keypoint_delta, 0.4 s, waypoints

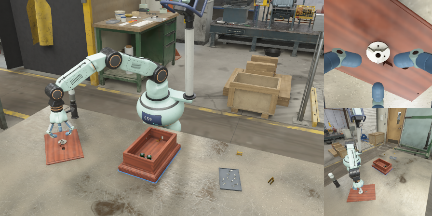R -530 843 1331, -1 100 2, 38 2 -93, 50, tips 0 -33 134, 28 16 134, -29 17 134. Base. Camera 907, 1 45 89, 100 -2 0

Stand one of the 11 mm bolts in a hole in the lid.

R500500500502500496498500504t500501499i500500500m501500500 B503525500
